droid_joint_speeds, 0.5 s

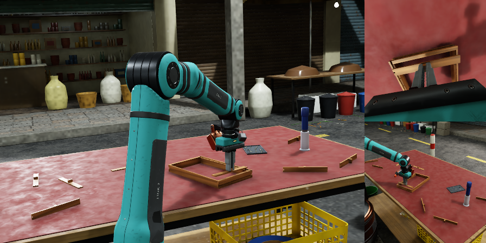R joints 59 10 103 1 68 -67, 407 -569 57, 0 3 -100, -13 99 3, 7. Base. Camera -815 353 532, 85 -50 -19, -51 -86 -5

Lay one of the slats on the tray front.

[-0.01, 0.01, 0.01, -0.02, -0.01, 0.03, 1.00, 0.000, 0.000, 0.000]
